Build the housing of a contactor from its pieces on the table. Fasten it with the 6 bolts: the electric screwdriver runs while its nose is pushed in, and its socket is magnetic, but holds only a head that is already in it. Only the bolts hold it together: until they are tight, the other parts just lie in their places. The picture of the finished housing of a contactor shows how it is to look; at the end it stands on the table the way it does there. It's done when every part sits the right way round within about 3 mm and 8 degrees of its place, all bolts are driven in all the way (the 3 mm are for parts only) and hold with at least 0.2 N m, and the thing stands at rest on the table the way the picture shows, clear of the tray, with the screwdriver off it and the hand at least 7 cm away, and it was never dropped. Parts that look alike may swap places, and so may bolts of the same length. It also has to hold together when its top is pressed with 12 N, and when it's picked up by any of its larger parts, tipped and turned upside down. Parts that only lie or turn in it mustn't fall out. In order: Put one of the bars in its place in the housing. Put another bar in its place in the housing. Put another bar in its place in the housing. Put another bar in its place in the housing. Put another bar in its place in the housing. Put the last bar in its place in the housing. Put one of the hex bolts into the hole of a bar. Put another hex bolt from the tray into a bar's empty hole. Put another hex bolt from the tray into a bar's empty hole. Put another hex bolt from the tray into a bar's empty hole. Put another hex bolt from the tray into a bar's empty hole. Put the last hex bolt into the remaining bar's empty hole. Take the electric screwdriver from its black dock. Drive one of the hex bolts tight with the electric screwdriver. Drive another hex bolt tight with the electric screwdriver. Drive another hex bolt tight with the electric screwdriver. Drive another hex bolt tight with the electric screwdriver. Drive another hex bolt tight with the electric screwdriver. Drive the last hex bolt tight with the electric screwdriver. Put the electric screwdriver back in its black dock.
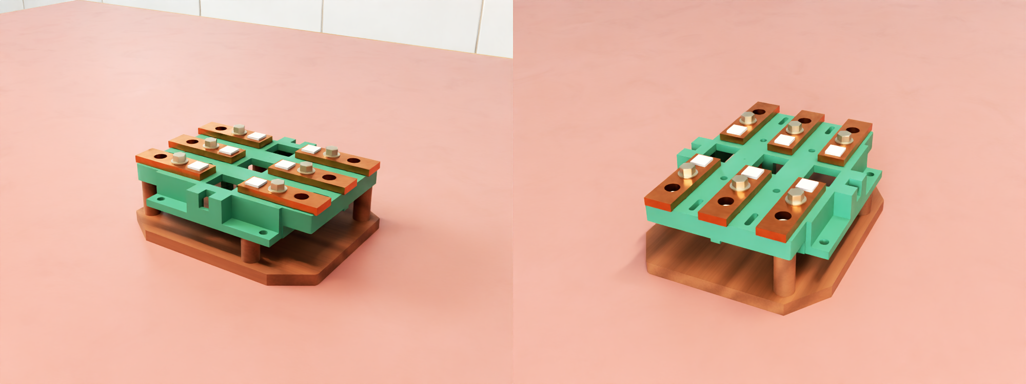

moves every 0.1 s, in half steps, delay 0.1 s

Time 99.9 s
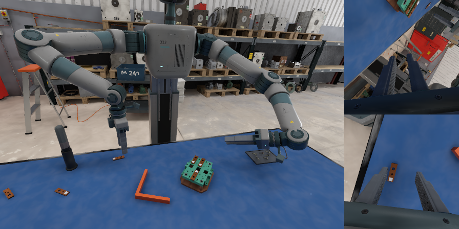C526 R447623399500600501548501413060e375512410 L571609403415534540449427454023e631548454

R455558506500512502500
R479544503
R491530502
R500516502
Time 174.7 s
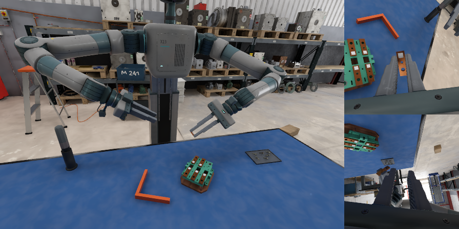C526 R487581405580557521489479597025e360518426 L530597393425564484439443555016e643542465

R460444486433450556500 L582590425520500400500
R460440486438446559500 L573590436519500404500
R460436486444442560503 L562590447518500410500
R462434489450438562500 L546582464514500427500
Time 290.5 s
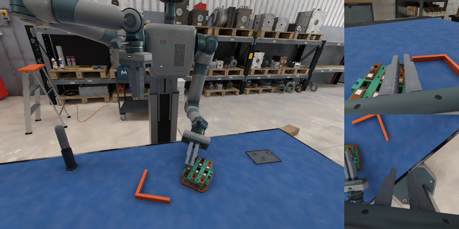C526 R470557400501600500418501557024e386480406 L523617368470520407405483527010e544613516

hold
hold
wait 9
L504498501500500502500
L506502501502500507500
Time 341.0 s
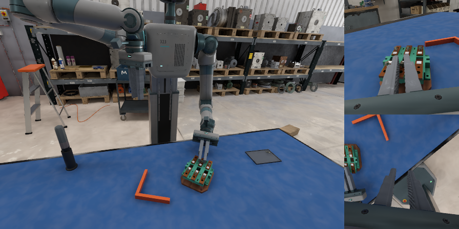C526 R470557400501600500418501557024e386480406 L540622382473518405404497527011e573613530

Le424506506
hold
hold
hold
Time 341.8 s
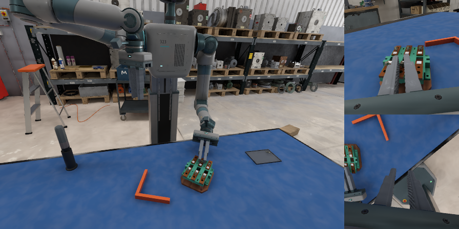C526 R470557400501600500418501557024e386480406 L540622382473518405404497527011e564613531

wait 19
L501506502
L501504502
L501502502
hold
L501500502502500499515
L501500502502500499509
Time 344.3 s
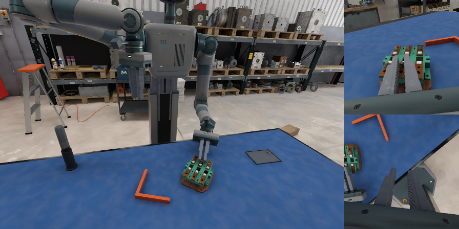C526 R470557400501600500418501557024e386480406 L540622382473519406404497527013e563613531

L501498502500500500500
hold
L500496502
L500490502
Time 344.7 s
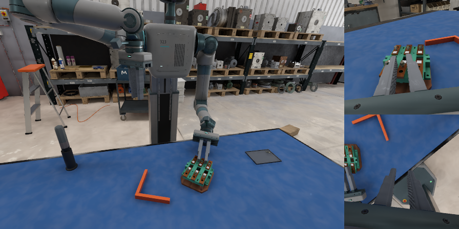C526 R470557400501600500418501557024e386480406 L541622382473519406404497527020e563613531

L503478503504500501500
L511462505507498504500
L529450507517496508500
L554446515528494511500
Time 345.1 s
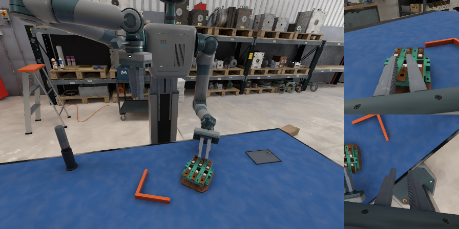C526 R470557400501600500418501557024e386480406 L541618382473521406404495527020e561613531

L581452524541490516503e485502459
L605462532549486520500
L623474536554484522503
L630484542556480522500
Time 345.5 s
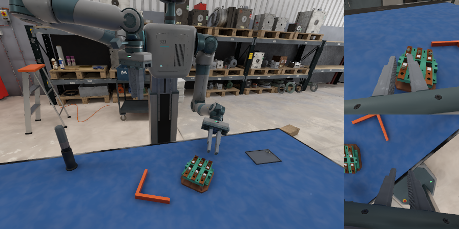C526 R470557400501600500418501557024e386480406 L554611385475539411404482519026e557614526

L634490543557478520503
L635496545557476518500
L637500546558474516504e583484411
L639506544556472516500e608476419
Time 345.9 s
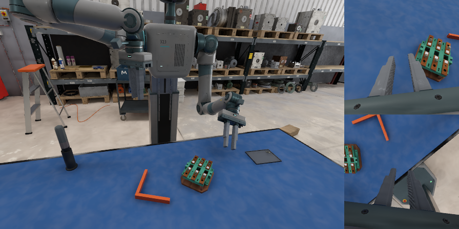C526 R470557400501600500418501557024e386480406 L575610392478562424405467500033e567613515

L639510546556470514503e644464441
L640512549555468511500e678448463
L641514553556466507503e691432479
L641516553554464507500e688420488
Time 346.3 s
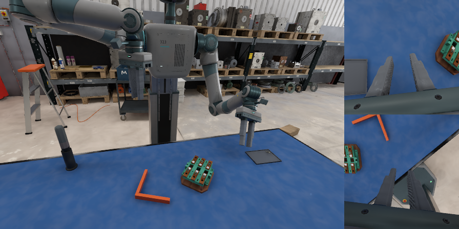C526 R470557400501600500418501557024e386480406 L597612399484581443410464474039e588609505

L639520555552464505500e678408494
L637526554553462503500e663402499
L633532555551462500500e646398499
L629540552550462498500e629396494
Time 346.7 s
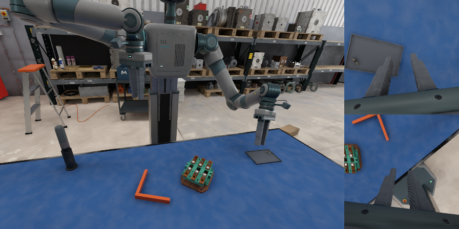C526 R470557400501600500418501557024e386480406 L619617407490594467419473447039e617595504

L618548547547462495504e607402491
L601554541541466493500e582414485
L579556532532472494497e558434483
L554554523522480493500e535458484
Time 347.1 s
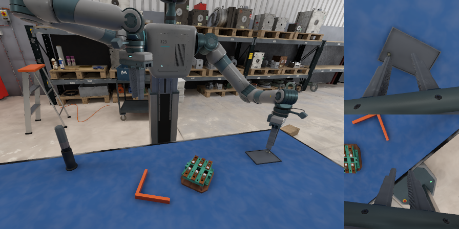C526 R470557400501600500418501557024e386480406 L637625414497600491432491428041e636579503

L532544514514486495500
L514532510
L505516503
hold
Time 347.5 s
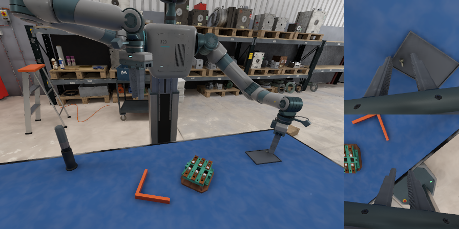C526 R470557400501600500418501557024e386480406 L643633416499600499437499422040e640574501

hold
hold
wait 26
L500498502500502500487
L499500504
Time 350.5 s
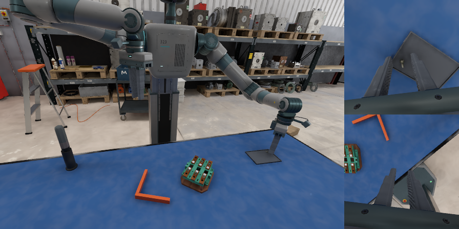C526 R470557400501600500418501557024e386480406 L643633416500600499438499422040e640575501

L497502503500504500490
L497504503500504500500
L498504501500504500500
L500506502
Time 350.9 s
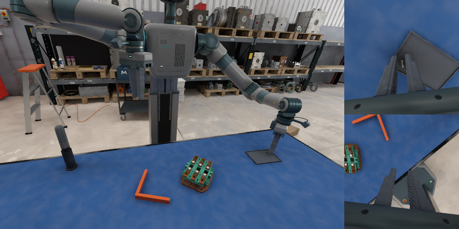C526 R470557400501600500418501557024e386480406 L643634416500600499436499423016e640575502

L500506500
L500508500
L498510500
L498510501
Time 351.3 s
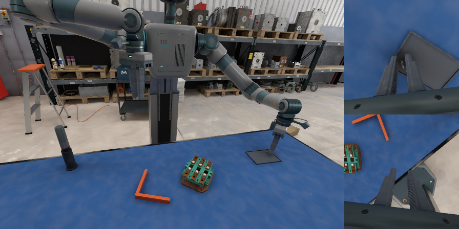C526 R470557400501600500418501557024e386480406 L643635416499600500435499424016e640575502

L498512501
L500510502
L500510502
L500498502
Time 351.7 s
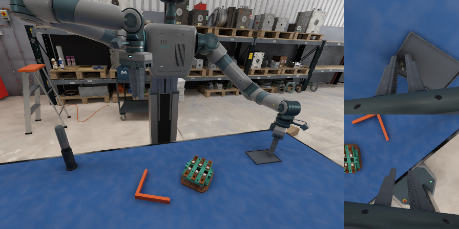C526 R470557400501600500418501557024e386480406 L643637416499600500435499424016e639575502

hold
hold
hold
hold
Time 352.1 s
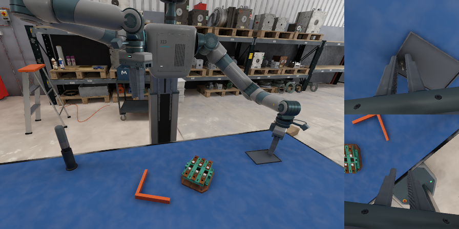C526 R470557400501600500418501557024e386480406 L643637416500600500435499424016e639575502

hold
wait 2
L500498502500500500484
hold
hold
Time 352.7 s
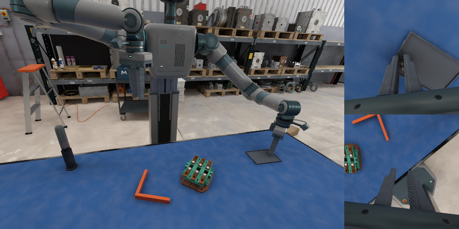C526 R470557400501600500418501557024e386480406 L643637416499600500435499424011e639575502

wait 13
L500496502
L500490500
L498480500496502499500
L488464497489508502500
L475448494481516503500
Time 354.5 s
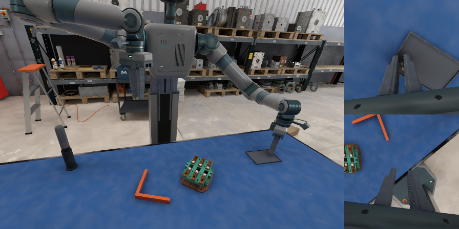C526 R470557400501600500418501557024e386480406 L643635416500600499435499424011e639575502

L450436486466530506500
L424430475453540507500
L397432465439550506500
L377436457431554504500e488524583
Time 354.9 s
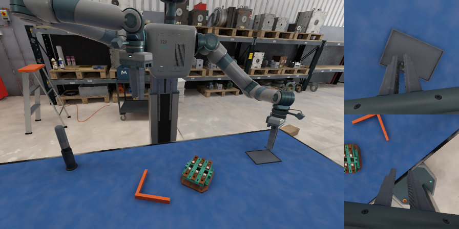C526 R470557400501600500418501557024e386480406 L635625413496598480424484437011e642574509

L364442457426556498500
L359446455421556493500
L354450456419552486500
L354452458418548482500
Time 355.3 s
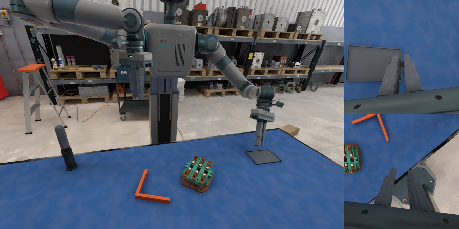C526 R470557400501600500418501557024e386480406 L614616406486583446409467474011e640578523

L354458458417544478500
L356462459415540475500
L355466460414534471500
L352466464419528470500e361592540
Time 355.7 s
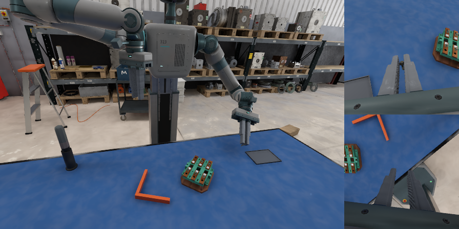C526 R470557400501600500418501557024e386480406 L590610398477554419404476511011e629588534

L351472468430520473500e331598525
L353478470448512479500e313596508
L359488472466506488500e300584492
L362496475e290570482
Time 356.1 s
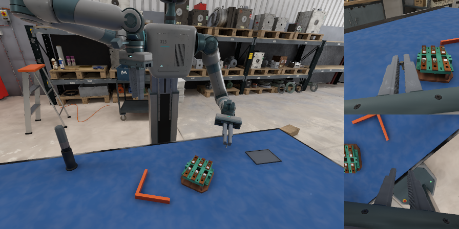C526 R470557400501600500418501557024e386480406 L567606393473525407404497527011e605602539

L364506475e281554477
L369516478e283534478
L383528482e304518483
L401538484e338504487
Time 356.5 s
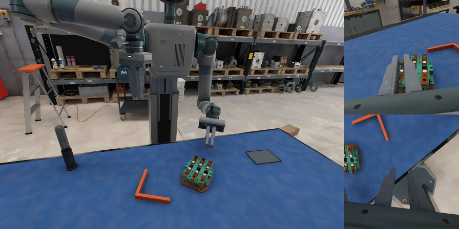C526 R470557400501600500418501557024e386480406 L545607389473520406404500527011e570612536

L431548489e386496493
L456548493
L480540499
L491530502
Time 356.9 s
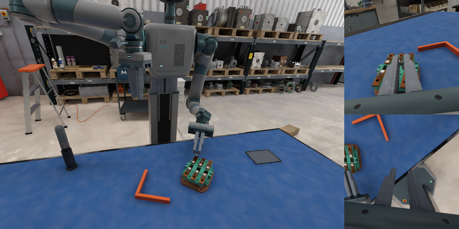C526 R469557400501600500418501557024e386480406 L534614387473521406404500527011e549613535

hold
hold
hold
hold
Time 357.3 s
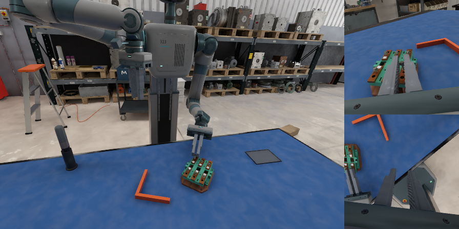C526 R470557400501600500418501557024e386480406 L533617387473521406404500527011e549612535

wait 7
L501502502498500500500
L502508500499500498500
L502512500
L501514502
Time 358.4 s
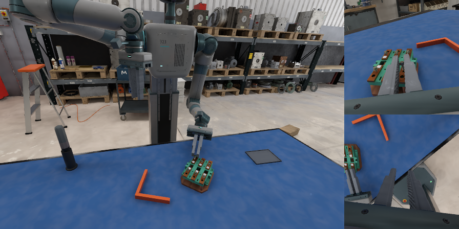C526 R470557400501600500418501557024e386480406 L533618387473520406404501527011e549612535

L501512502
L502510500
L504508501
L503508503
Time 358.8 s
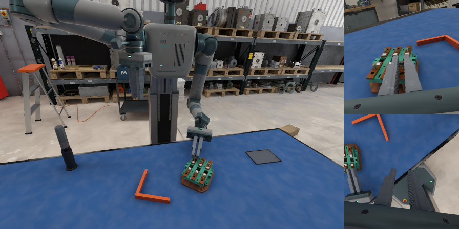C526 R470557400501600500418501557024e386480406 L533620386473521406404501527011e550613536

L503508505
L501508506
L501508506
L499508504
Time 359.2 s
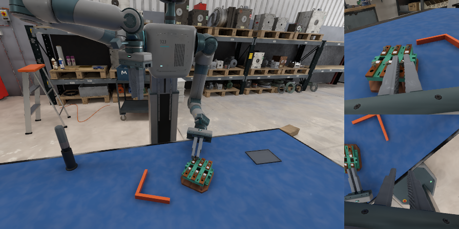C526 R470557400501600500418501557024e386480406 L533622387473520406404501528011e552613536

L500510502500500500500
L502508500
hold
L503506503
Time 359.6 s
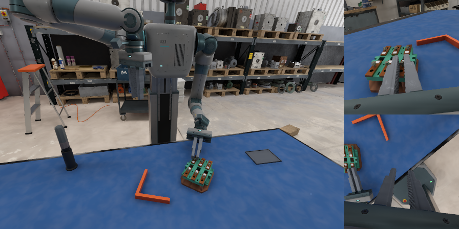C526 R470557400501600500418501557024e386480406 L533622387473519405404501527011e552613536

hold
hold
L501506504
hold
L501506502
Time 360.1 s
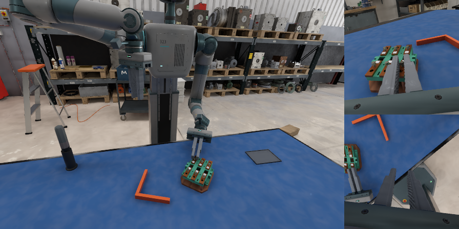C526 R470557400501600500418501557024e386480406 L533622387473519406404501528011e553613536

hold
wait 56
L501502504
hold
hold
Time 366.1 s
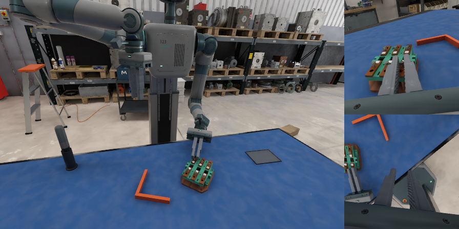C526 R470557400501600500418501557024e386480406 L533622387473519406404501527011e553613536

L501500504502500499515
L501500504502500499509
hold
hold
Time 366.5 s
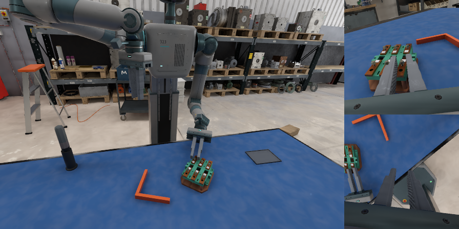C526 R470557400501600500418501557024e386480406 L533622387473520406404501527020e552613536

R500498502
R494498501500496500500 L502492500
R484500498500492500500 L502484500500502500500
R466502496500482500500 L502470499505506495500
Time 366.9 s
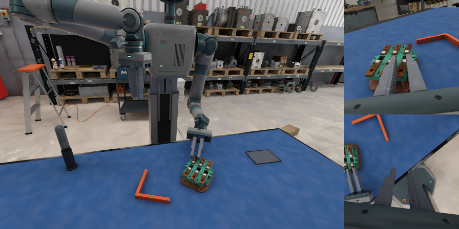C526 R469557399501600500417501556024e385480406 L533621387473521406404501527020e551613536

R445504491500472500504 L503462497513516489500
R419504484500460500500 L505456487522528479500
R399504482500450500510 L511460480530544470500
R383504482498442501500e405536578 L517468471535556465500
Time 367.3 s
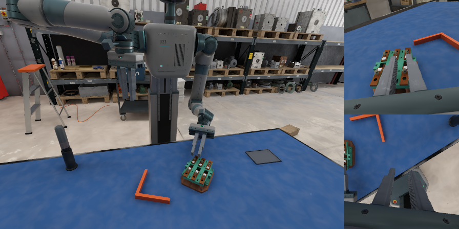C526 R459558397502600500409502542036e378483410 L533616385466530411407506537020e553613532

R375504482498438501508 L523478466537568466489
R367504482500436502500 L527484465534576469500
R365504479500434500508 L533490465531582475495e674422304
R363506479500434502500 L535492465527586484500
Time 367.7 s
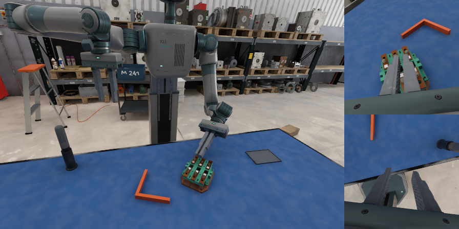C526 R439559394502600500400502509052e362490424 L535613380445553435429511569003e579611506

R367508480500436502506 L537492466520588493495
R375510482500440502500 L537496466516584504500e567398335
R383510484500442502500 L535500467510578511500
R393514484500446502500 L529508474506568516500
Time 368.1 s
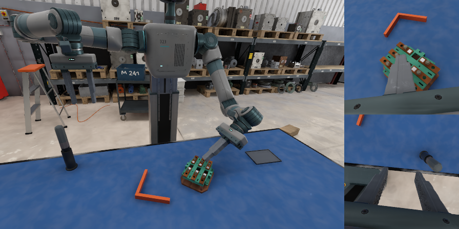C526 R418561390502600501403502474058e351497439 L541613374425561473469504595000e598596477

R399520484500448502500 L521514480503560519500
R405528483498450501500 L515522487502550519500
R413538485498450501505 L510530492500540516500
R423548487498454501500 L507536498499528512500
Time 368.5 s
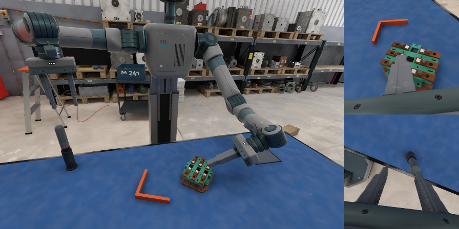C526 R401564387501600501415502447058e345502449 L544616370415553502502500600000e598582457

R443550490500462500497 L504530501
R464548495500472500500 L501522502
R484536498
R494524501500492502500 L501506502
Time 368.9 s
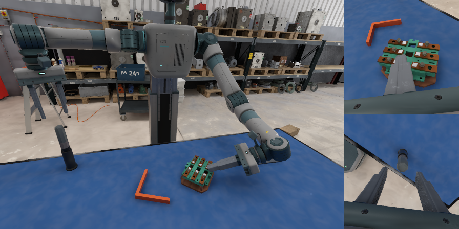C526 R392573385501600502428502431060e343505454 L544621370413549510512501599000e595575448

hold
hold
L501498502
hold
